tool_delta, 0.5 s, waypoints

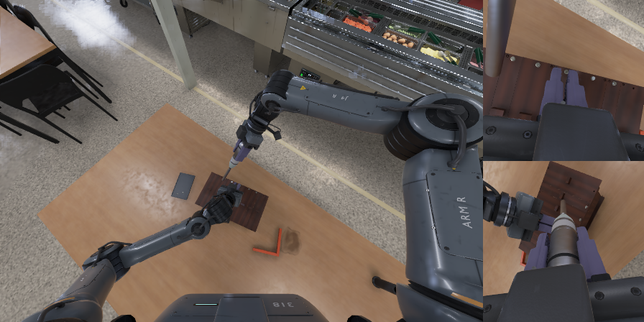R -11 553 252, -43 82 -38, -21 32 93, 34. L -23 726 168, 24 79 56, 94 -5 -34, 8. Base. Head 0 68. Camera 939, 0 93 38, 100 0 0

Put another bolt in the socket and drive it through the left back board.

R507609563514555497466 L516388503529492443501
